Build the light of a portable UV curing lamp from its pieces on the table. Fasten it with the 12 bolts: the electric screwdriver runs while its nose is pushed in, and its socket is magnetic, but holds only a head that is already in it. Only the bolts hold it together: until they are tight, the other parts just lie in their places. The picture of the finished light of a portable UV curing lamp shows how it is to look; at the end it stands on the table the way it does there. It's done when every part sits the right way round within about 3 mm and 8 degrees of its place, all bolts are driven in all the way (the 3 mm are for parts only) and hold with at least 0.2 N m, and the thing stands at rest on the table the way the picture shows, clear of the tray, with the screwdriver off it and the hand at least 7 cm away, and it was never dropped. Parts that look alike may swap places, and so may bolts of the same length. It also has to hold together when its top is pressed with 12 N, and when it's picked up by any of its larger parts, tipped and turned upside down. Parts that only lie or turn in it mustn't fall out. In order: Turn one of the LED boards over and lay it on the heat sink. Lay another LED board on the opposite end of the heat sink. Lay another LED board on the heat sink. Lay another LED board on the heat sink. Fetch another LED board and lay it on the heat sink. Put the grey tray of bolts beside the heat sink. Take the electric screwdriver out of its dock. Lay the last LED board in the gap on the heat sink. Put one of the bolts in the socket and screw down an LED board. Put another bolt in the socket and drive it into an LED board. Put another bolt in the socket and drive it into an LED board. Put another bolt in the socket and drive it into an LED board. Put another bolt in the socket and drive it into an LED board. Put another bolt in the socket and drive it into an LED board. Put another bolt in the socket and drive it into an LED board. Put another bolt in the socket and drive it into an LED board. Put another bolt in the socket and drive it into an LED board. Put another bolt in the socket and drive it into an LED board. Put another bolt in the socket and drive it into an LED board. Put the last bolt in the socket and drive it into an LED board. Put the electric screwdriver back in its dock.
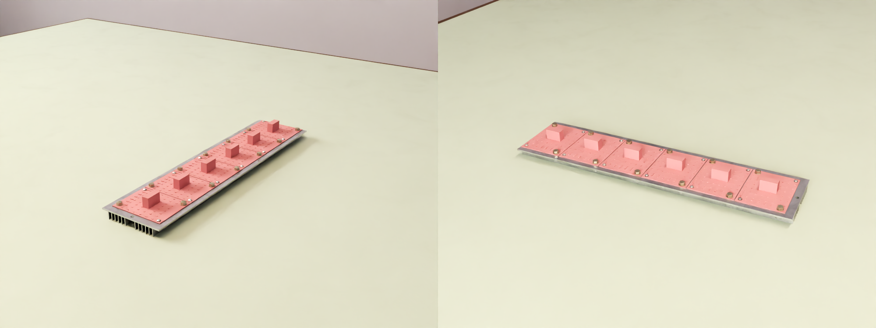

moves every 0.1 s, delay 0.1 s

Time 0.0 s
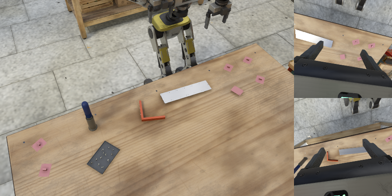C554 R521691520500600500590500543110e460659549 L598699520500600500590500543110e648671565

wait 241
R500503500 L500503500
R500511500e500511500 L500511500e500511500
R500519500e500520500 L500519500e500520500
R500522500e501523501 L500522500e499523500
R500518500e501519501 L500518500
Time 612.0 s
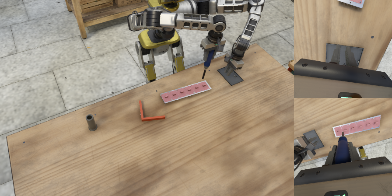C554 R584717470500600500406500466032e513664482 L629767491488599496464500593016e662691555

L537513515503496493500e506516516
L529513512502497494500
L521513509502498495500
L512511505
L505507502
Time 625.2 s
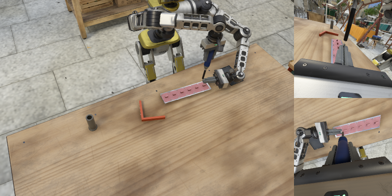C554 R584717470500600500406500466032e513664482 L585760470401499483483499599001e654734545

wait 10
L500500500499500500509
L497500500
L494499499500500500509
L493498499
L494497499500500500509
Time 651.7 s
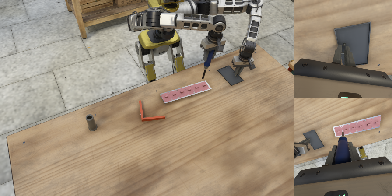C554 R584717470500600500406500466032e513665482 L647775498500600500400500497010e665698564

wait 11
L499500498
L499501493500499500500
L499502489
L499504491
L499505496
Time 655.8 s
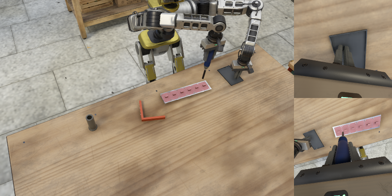C554 R584717470500600500406500466032e513665482 L645779493500600500400500496006e664698558

hold
L500500501
L500500506
L500499510
L499499512
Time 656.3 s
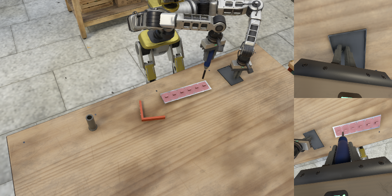C554 R584717470500600500406500466032e513665482 L644779494500600500400500496011e664699559

L499500511
hold
L500500502
hold
hold
hold
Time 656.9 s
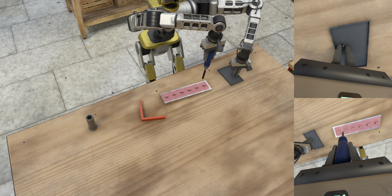C554 R584717470500600500406500466032e513665482 L644779498500600500400500496011e665699563

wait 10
L500501500
L500502500500502500500
L501502500500503500489
hold
hold
L500501500
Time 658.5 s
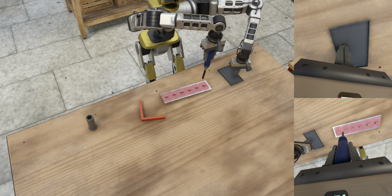C554 R584717470500600500406500466032e513665482 L644779498500600500400500499002e665699563

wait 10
L500500500
L500497500
L499491500500502500500
L495486498498505500500
L490483495496511501500
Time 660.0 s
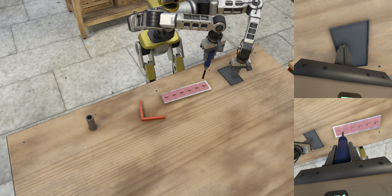C554 R584717470500600500406500466032e513665482 L644777498500600500400500500001e665699563

L483482492493519501500
L475483489490528502500
L467486485487536504500
L463489483486540507500
L461490482486541510500e500501496
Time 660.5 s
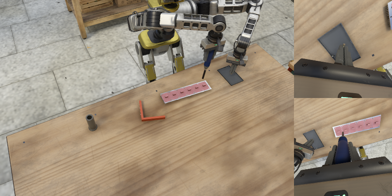C554 R584717470500600500406500466032e513665482 L633769493493599486409500541001e665698565

L461490481485540514500
L461490481484535520500
L462492481484528526500
L463494481483521532500
R500499500 L464496481483516538500
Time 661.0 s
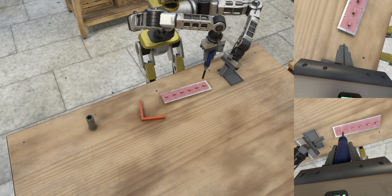C554 R584717470500600500406500466032e513664482 L612763484451584477455499589001e665702562

L465496481484512542500
L467496481486510542500
L469497483489508538500
L472497485492506532500e481540473
L477497489495505522500
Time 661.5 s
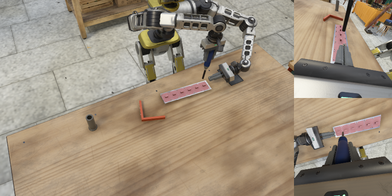C554 R584717470500600500406500466032e513664482 L594761474405523479478500598001e660725552

L484497493497503513500
L490498497499501506500
L494499499
hold
hold
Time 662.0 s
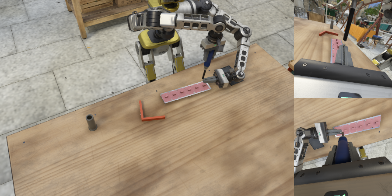C554 R584717470500600500406500466032e513664482 L586760471401499483483500599001e655734545

hold
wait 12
L499500500500500500509
L495499499
L493498499
L494497499500500500509
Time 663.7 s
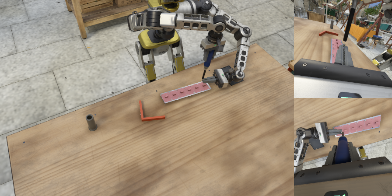C554 R584717470500600500406500466032e513664482 L585760470401500483483500599002e655734545

L496497499
L498495499
L499495500
L500496500500500500509
L500496500
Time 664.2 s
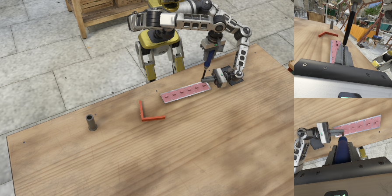C554 R584717470500600500406500466032e513664482 L583758470401500483483500599002e655733545

L500496500
L501496501
L501495501
L501495500
L501496500
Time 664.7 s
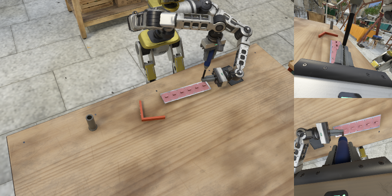C554 R584716470500600500406500466032e513664482 L583757470401500483483500599003e655733545

L501496500
L501496500
L500496500
hold
L499499500
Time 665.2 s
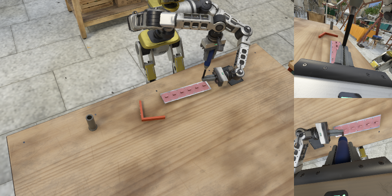C554 R584716470500600500406500466032e513664482 L583756470401501483483500599003e655732545

L499500500
L499501500
L500501500
L500501500
hold
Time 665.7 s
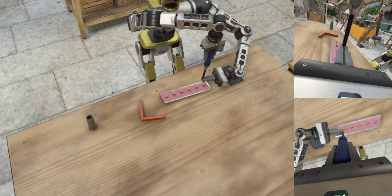C554 R584716470500600500406500466032e513664482 L583756470401500483483500599003e655733545

hold
hold
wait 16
L500500500500500500515
L500500500500500500509
hold
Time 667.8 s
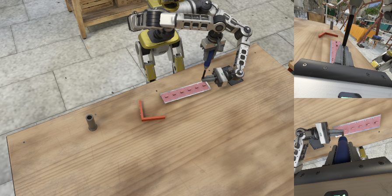C554 R584717470500600500406500466032e513664482 L583757470401500483483500599017e655733545

L501501501
L503502501
L506504501500500499500
R500499500 L508506502500500497500
R501503499 L508508504501499492500
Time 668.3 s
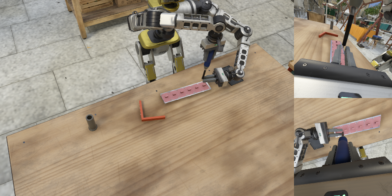C554 R584717470500600500406500466032e513664482 L584757470401500483483500599012e655733546

R501509498 L507510505503498487500
R502517496 L506512505504497482500
R504523493 L506513505505496479500
R504528492 L505514506505496477500e509472505
R503529493 L504514506505497478496
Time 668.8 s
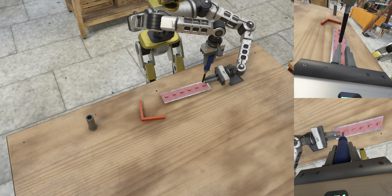C554 R585724468500600500406500466032e514668480 L588763473406527480479500598012e659725549

R502524495 L503513505505497482500
R501517498 L503514504504498487491
R500510500 L503513502502499493500
R499505500 L501510501
L500507500
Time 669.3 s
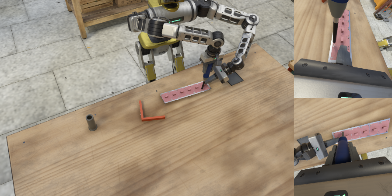C554 R586736466500600500406500466032e515673478 L590770475419554478474500597000e661716549

L499504499
L500503500
hold
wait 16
R500500500
R500501500
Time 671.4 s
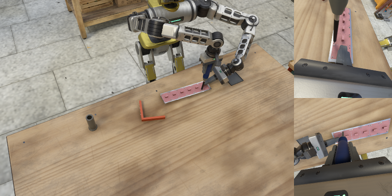C554 R586736466500600500406500466032e515673477 L590772475419554478474500597000e661717549

hold
R500500499
R500501499
R500502500
R500502500
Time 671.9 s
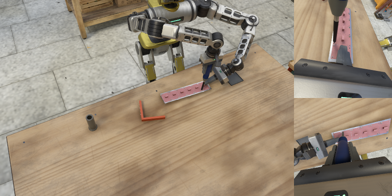C554 R586737466500600500406500466032e515673477 L590772475419554478474500597000e661717549

R501501500
hold
hold
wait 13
R500500500
R500501500
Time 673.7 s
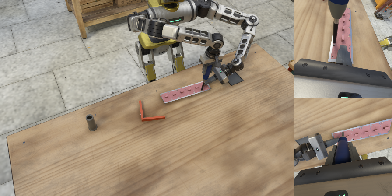C554 R586738466500600500406500466032e515674477 L590772475419554478474500597000e661717549

R499502500
R499503500
R500503500
R500504500
hold
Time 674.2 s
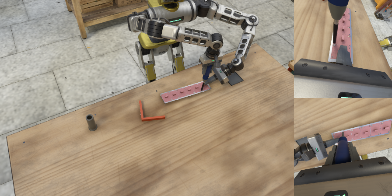C554 R586739466500600500406500466032e515674477 L590772475419554478474500597000e661717549

hold
hold
R500504500
hold
hold
hold
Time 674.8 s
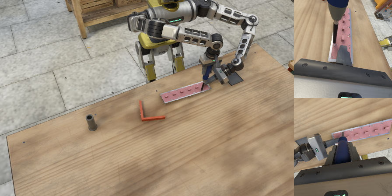C554 R586739466500600500406500467032e515674477 L590772475419554478474500597000e661717549

hold
R500504500
hold
hold
R500504501
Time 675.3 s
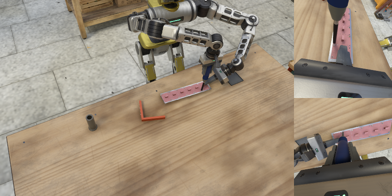C554 R586739466500600500406500466032e515674477 L590772475419554478474500597000e661717549

hold
R500504500
hold
hold
R500504500
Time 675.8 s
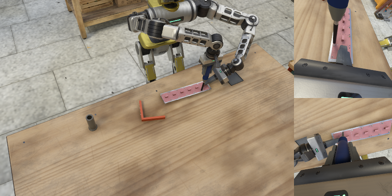C554 R586739466500600500406500466032e515674477 L590772475419554478474500597000e661717549

hold
hold
R500504500
hold
hold
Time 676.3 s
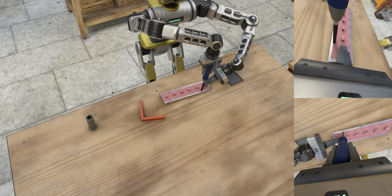C554 R586739466500600500406500466032e515674477 L590772475419554478474500597000e661717549

R500504500
hold
hold
R500504500
hold
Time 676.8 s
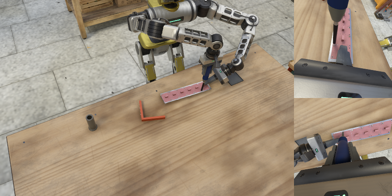C554 R586740466500600500406500466032e515674477 L590772475419554478474500597000e661717549

hold
R500505500
hold
R500504499
hold
